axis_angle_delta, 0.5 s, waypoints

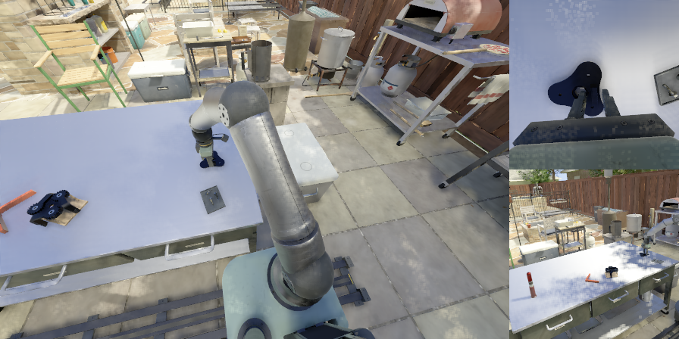R 576 211 35, 0 0 -100, -99 10 0, 30. Base. Head -13 52. Camera 6 133 651, 60 -14 -78, -23 -97 0

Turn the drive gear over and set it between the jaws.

position: 0.0 0.0 -0.7
base: 0.0 0.0 0.0
